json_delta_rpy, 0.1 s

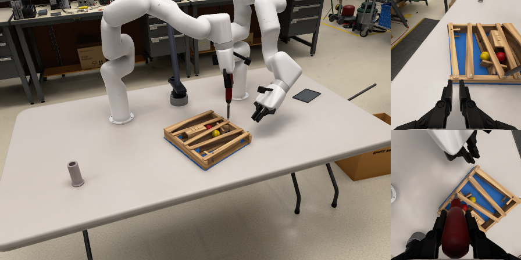R 369 133 255, 9 11 -99, 84 -55 1, 34. L 483 224 119, 23 -76 -60, -95 -30 1, 12. Camera 1566 -414 833, -81 26 -53, 33 94 -4

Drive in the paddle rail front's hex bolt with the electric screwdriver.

{"right": {"position": {"x": -1.0, "y": -0.2, "z": -1.0}, "grip": 0.00}}
